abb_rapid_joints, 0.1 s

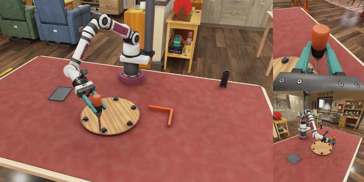R joints 20 53 85 63 76 25, 566 27 166, 51 77 -38, 83 -56 0, 34. Camera 1225 368 724, -81 -22 -54, -27 96 1
MoveAbsJ [19.9,53.1,84.8,63.1,75.9,24.9], vmax, fine, tool0;
g_MoveTo 34.4;

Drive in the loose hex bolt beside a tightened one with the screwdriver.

MoveAbsJ [20.2,52.8,85.6,63.1,76.0,24.3], vmax, fine, tool0;
g_MoveTo 24.6;
